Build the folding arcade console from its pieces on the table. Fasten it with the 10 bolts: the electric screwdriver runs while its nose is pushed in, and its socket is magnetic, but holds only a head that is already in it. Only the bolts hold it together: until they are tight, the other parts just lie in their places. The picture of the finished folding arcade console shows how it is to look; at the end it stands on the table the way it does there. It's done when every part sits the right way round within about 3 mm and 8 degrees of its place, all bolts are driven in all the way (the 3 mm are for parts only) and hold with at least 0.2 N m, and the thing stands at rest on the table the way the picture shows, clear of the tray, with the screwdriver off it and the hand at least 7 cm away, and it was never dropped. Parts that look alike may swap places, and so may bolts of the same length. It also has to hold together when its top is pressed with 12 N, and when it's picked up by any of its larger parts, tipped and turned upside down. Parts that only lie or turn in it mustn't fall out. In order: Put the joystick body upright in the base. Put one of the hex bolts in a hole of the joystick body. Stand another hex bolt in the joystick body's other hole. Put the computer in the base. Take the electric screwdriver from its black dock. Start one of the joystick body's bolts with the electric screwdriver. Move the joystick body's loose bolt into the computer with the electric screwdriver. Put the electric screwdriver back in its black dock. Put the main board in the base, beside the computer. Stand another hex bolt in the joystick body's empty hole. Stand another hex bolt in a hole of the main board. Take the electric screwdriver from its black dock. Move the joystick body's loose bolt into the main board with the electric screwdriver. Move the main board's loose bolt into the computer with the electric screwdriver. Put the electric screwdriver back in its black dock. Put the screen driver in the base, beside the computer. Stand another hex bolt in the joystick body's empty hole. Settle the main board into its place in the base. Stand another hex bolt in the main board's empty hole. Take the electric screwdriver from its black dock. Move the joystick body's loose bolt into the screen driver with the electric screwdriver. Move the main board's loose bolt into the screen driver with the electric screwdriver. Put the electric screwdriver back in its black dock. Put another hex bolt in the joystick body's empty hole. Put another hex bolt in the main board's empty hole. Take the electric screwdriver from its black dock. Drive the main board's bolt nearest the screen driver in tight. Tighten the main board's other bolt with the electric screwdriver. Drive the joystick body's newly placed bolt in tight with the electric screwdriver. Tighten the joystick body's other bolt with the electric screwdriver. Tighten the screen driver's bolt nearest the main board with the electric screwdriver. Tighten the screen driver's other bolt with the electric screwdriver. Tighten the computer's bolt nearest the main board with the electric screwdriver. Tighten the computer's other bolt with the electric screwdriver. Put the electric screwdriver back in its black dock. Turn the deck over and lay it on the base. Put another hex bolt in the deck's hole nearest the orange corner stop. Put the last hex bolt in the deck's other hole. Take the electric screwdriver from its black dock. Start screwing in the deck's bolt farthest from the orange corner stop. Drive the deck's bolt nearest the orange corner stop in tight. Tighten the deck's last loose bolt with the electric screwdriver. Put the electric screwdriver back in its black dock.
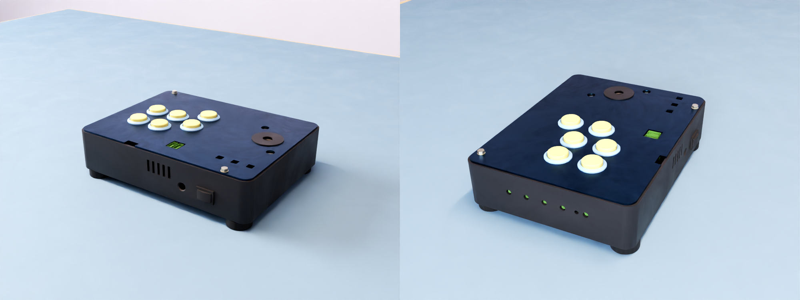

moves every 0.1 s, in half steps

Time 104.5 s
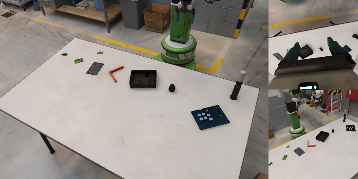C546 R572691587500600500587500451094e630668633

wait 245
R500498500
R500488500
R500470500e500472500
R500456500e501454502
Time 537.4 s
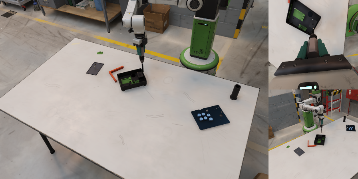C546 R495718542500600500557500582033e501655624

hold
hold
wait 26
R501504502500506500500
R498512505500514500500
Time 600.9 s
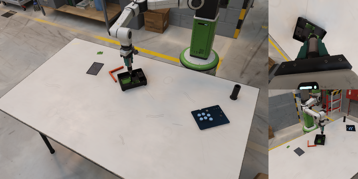C546 R473730529500600500441500420033e498663607

hold
hold
hold
hold
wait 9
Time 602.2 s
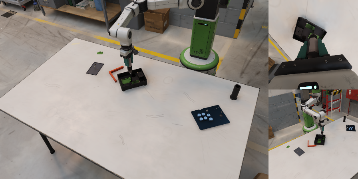C546 R473730529500600500441500420033e498663607

hold
hold
hold
hold
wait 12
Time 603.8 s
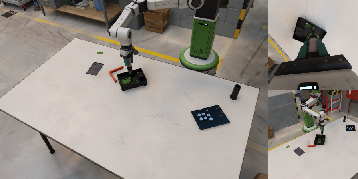C546 R473730529500600500441500420033e498663607

hold
hold
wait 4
R501496502500496500500
R501496502500490500500
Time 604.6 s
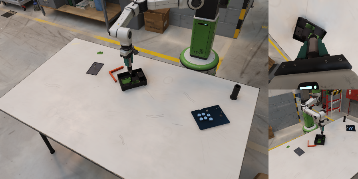C546 R473730529500600500441500419033e498663608

R501496502502482499500
R501496502502476499500
R501496502500470500500
R501496502500466500500
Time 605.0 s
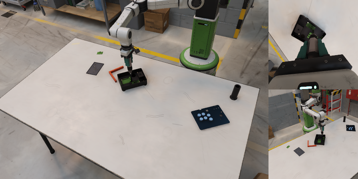C546 R473730530501600500456500410033e498663608

R501496502503464501500
R501496502503464501500
R499496503500462500500
R499496503500462500500
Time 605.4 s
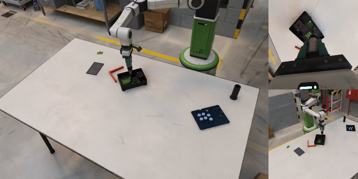C546 R473730530500600500482500402033e498662608

R500496500503464501500
R500496500503464501500
R500496500500462500500
R501496502500462500500
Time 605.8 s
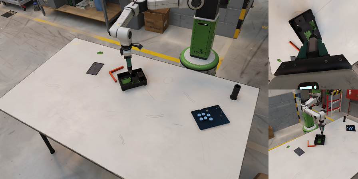C546 R473730530500600500510500400033e498662608

R501496502501462502500
R501496502501462502500
R501496502500464500500
R500496500502468499500
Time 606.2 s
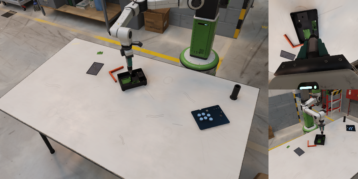C546 R473730530500600500537500407033e498662608

R500496500502470499500
R501494502500474500500
R501494502500478500500
R501494502502484499500
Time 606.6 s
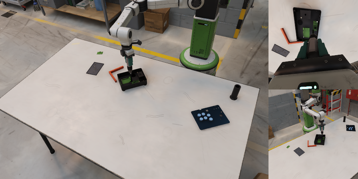C546 R473729530500600500554500416033e498662608

R500496500503490501500
R499494503
R498494501500498500500
R500494500
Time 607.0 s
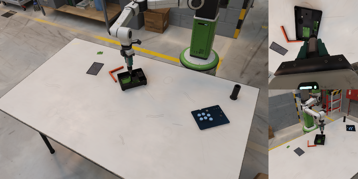C546 R473729530500600501558500419033e498662608

hold
hold
hold
hold
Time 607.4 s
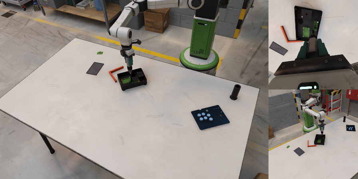C546 R473729530500600501558501419033e498662608

hold
hold
hold
hold
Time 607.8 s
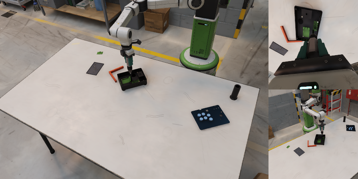C546 R473729530500600501558501419033e498662608

hold
hold
hold
hold
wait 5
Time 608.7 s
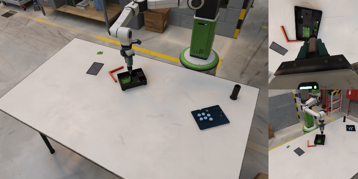C546 R473729530500600501558501419033e498662608

hold
hold
hold
hold
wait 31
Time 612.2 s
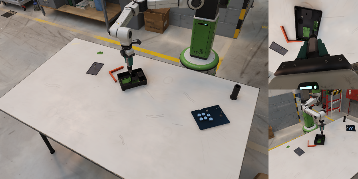C546 R473729530500600501558501419033e498662608

hold
hold
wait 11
R500498500
hold
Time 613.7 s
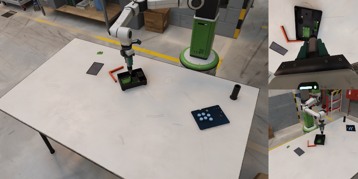C546 R473729530500600501558501419033e498662608

R502498499
R502498499
R501498497500502500500
R499498498500508500500
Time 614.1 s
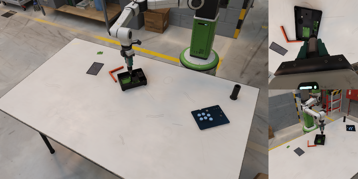C546 R473730530500600501558501418033e498662607

R500498500500516500500
R500498500498526501500
R500498500500534500500
R500496500500538500500
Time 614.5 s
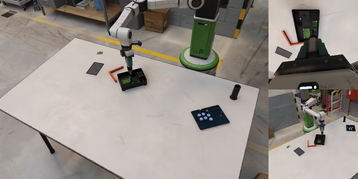C546 R473730530500600501542501409033e498662607

R501496502500536500500
R501496502498530501500
R501496502500524500500
R500496500500514500500
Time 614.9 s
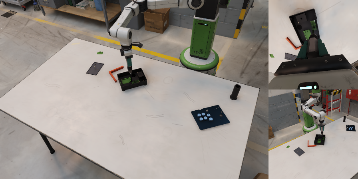C546 R473730530500600501521501402033e498662607

hold
hold
hold
hold
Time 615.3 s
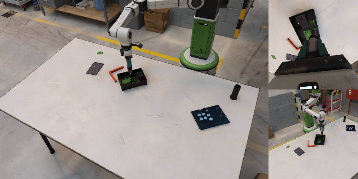C546 R473730530500600501519501402033e498662607

hold
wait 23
R500498500
R500500500
R496502502498500496500
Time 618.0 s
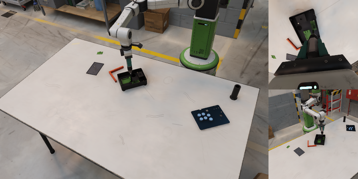C546 R473730530501600501519501402033e498662607

R490502507496500493500
R480504513492500488500
R469504518489500483500
R463506519488500477500
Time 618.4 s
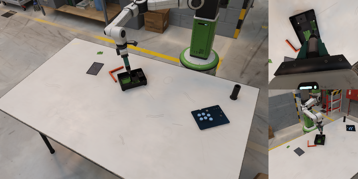C546 R468730533513599494518492402033e499665609

R459510521487500475500
R461512520485500474500
R463514519485500474500
R469514514487500480500
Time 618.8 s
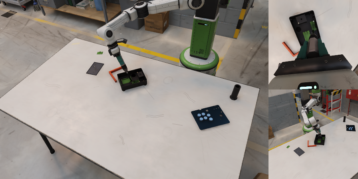C546 R459732537533593484515478404033e499672605

R478512509490500485500
R488508506494500492500
R496502502
R498498501
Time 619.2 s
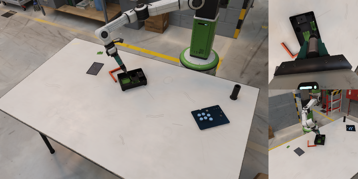C546 R457733538538591481514474404033e499674601

R497494499
R496490502
R496484502
R499474503498498501500
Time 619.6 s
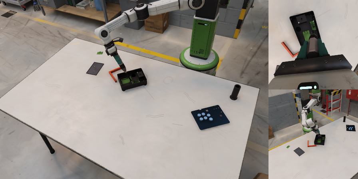C546 R456731539537591481514474404033e499673601

R504466498498494505500
R516460492498480514500
R528460484499466525500
R537464479500456531500
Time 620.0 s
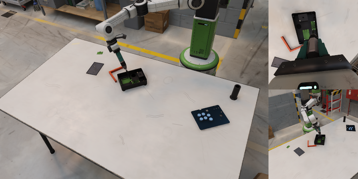C546 R460724536527595486535477409033e499668606

R541468479502454530500
R537476481502458526500
R530482485502466521500
R521486489504476516500
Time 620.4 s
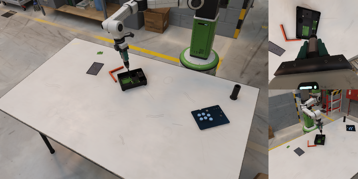C546 R468720532511599494563488423033e499661610

R513488491504482512500
R512490492504484507500
R512494494504486507500
R512496494502486508500
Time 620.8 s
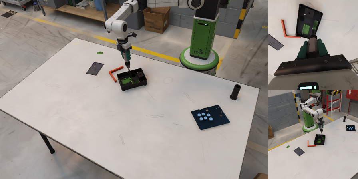C546 R470719531505600497572495430033e498659609

R514496493502486508500
R511498495504488507500
R509502495503490505500
R505502497502494504500
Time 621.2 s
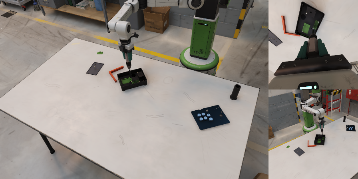C546 R472719530500600499577500437033e498657608

hold
hold
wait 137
R500496500500502500500
R500496500500514500500
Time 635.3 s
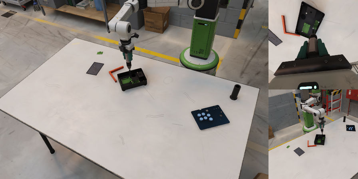C546 R472719529500600500577500436033e498657608

R500496500500528500500
R501498502500536500500
R501498502500538500500
R500496500500540500500
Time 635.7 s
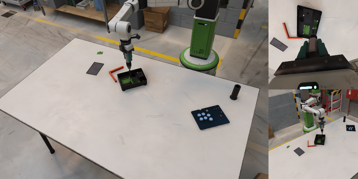C546 R472719530500600500560500420033e498657608

R500496500500546500500
R501496502500554500500e501506502
R501498502500562500500
R502496499500564500500
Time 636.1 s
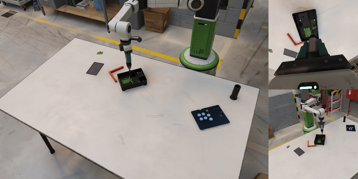C546 R473720530500600500524500403033e498658608

R502494499498564501500
R503498501498564501500
R501498502500566500500
R500496500499566498500
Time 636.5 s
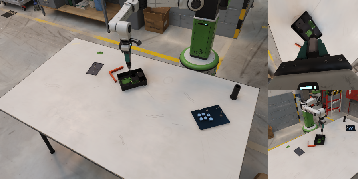C546 R473719530499600500476500403033e498657608

R500498500499566498500
R500498500500564500500
R500496500500564500500
R502496499500566500500
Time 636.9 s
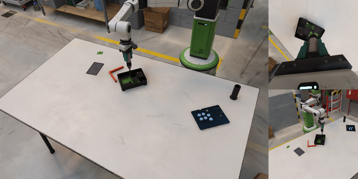C546 R473719529500600500434500425033e499657608

R500498500500566500500
R502498499500564500500e499506498
R500498500500564500500
R500498500500566500500
